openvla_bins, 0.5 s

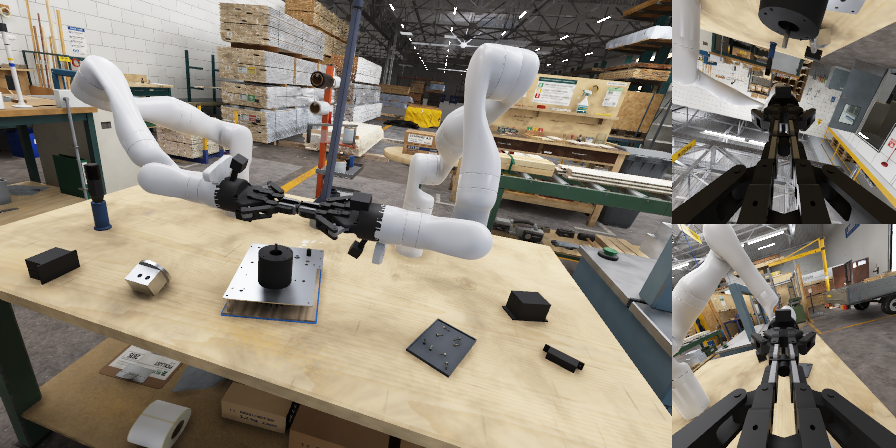R -104 -39 698, 95 20 -22, -30 58 -76, 12. L -49 -28 685, -96 -19 21, -28 57 -77, 13. Camera 501, 10 -91 -39

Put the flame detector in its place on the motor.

128 128 128 128 127 129 0 130 128 128 128 128 128 68
